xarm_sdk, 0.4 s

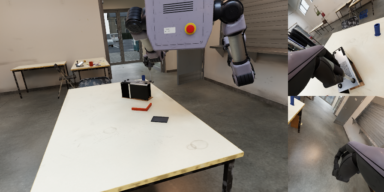R 480 -331 310, 1 0 -100, 100 0 1, 0, tips 16 41 108, 21 51 108, 5 44 69, -11 41 61, -27 38 55. L 643 310 307, -1 4 -100, -19 -98 -4, 25, tips 14 -18 124, 21 -57 127, 5 -58 125, -12 -43 56, -28 -40 50. Base. Camera -947 -61 591, 91 25 -33, 24 -97 -7
right.set_servo_cartesian([480.2, -330.6, 309.9, 179.7, 0.2, 89.9])
right.set_gripper_position(0)
right.move_thumb(16.2, 41.0, 107.6)
right.move_index(21.2, 51.0, 108.3)
right.move_middle(5.0, 43.9, 68.8)
right.move_ring(-11.5, 40.8, 61.3)
right.move_little(-27.3, 38.4, 55.1)
left.set_servo_cartesian([642.7, 310.3, 307.5, -177.9, 0.9, -10.9])
left.set_gripper_position(219)
left.move_thumb(14.3, -18.0, 124.2)
left.move_index(21.3, -57.1, 126.5)
left.move_middle(5.0, -58.3, 125.3)
left.move_ring(-11.8, -43.2, 55.6)
left.move_little(-27.7, -40.1, 50.4)
base.move(0.0, 0.0, 0.0)

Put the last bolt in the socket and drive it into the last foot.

right.set_servo_cartesian([480.3, -330.6, 310.0, 179.7, 0.2, 89.9])
right.move_thumb(16.5, 41.4, 107.9)
right.move_index(21.3, 50.8, 107.7)
right.move_middle(5.0, 43.9, 68.1)
right.move_ring(-11.6, 40.8, 60.5)
right.move_little(-27.5, 38.2, 54.4)
left.set_servo_cartesian([642.8, 310.3, 303.4, -178.0, 0.8, -10.9])
left.set_gripper_position(87)
left.move_thumb(20.0, -63.0, 107.2)
left.move_index(18.3, -30.2, 113.5)
left.move_middle(5.0, -40.5, 115.6)
left.move_ring(-11.6, -43.1, 55.4)
left.move_little(-27.5, -39.8, 50.9)
